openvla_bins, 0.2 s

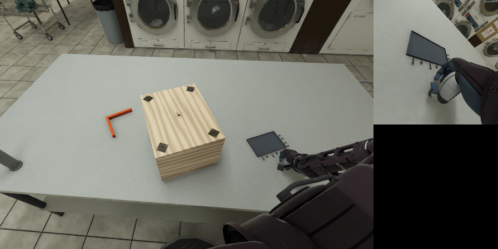R 392 165 734, 0 62 78, 21 -77 61, 2, tips 15 29 91, 16 50 92, 6 36 62, -9 34 56, -18 33 50. Base. Head -26 51. Camera 687, 0 -62 -78

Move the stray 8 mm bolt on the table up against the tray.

132 128 128 128 128 128 6 128 128 128 128 128 128 128 128 128 128 128 128 128 128 128 128 128 128 128 128
